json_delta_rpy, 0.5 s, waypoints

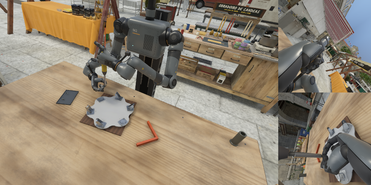R 479 -67 139, -15 98 10, 87 18 -45, 0, tips 18 40 107, 24 53 108, 6 44 68, -13 42 61. L 435 -110 369, -69 -71 12, -72 68 -12, 0, tips 69 -94 79, 24 -36 68, 6 -35 66, -12 -32 63. Camera 1036 405 690, -72 -30 -63, -46 88 11

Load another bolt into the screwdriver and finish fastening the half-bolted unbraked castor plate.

{"right": {"position": {"x": 0.1, "y": -0.2, "z": -9.5}, "rotation": {"roll": 0.0, "pitch": 0.1, "yaw": 0.0}, "thumb": {"thumb_x": 1.5, "thumb_y": 2.8, "thumb_z": -1.0}, "index": {"index_x": 0.0, "index_y": -4.1, "index_z": -2.9}, "middle": {"middle_x": 0.0, "middle_y": 0.5, "middle_z": -0.7}, "ring": {"ring_x": -0.2, "ring_y": 0.0, "ring_z": -0.5}}, "left": {"position": {"x": -0.3, "y": -0.1, "z": 0.8}, "rotation": {"roll": 0.0, "pitch": -0.2, "yaw": 0.0}, "thumb": {"thumb_x": -2.2, "thumb_y": -1.0, "thumb_z": -0.4}, "index": {"index_x": 0.0, "index_y": -1.7, "index_z": -4.0}, "middle": {"middle_x": 0.0, "middle_y": -3.2, "middle_z": -5.7}, "ring": {"ring_x": 0.0, "ring_y": -3.2, "ring_z": -5.6}}}
